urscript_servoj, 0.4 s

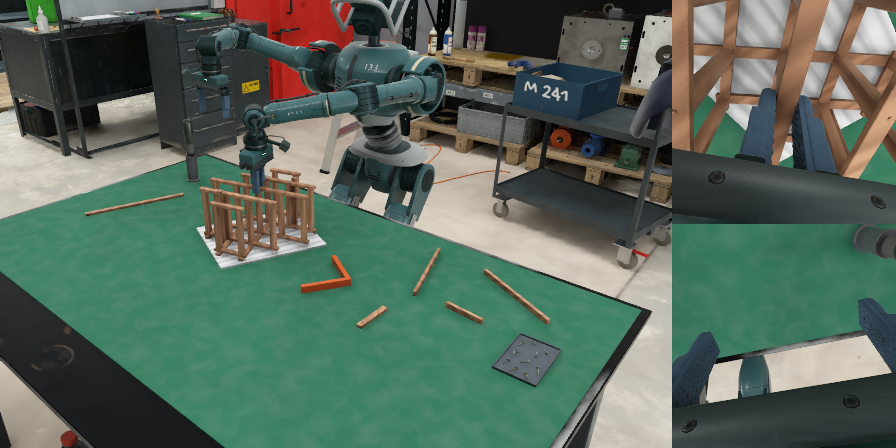R joints 127 62 -118 101 107 -92 35, 441 -340 287, 1 0 -100, 0 -100 0, 110. L joints 94 0 -106 44 105 -82 -31, 592 24 160, 0 0 -100, 96 28 -1, 14. Torso joints 372. Base. Camera 1642 1201 821, -69 -58 -44, -65 76 1
servoj([2.2176, 1.0857, -2.0595, 1.7586, 1.8686, -1.6128, 0.6104]) # right
rq_move(0) # right
servoj([1.6469, 0.0024, -1.8566, 0.7701, 1.8330, -1.4313, -0.5454]) # left
rq_move(222) # left
set_torso([0.372])
set_base([0.000, 0.000, 0.0000])

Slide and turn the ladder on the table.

servoj([2.2193, 1.0881, -2.0592, 1.7622, 1.8682, -1.6133, 0.6120]) # right
servoj([1.6658, 0.0260, -1.8471, 0.8271, 1.8285, -1.4381, -0.5623]) # left
rq_move(255) # left
set_base([0.000, 0.000, -0.0001])
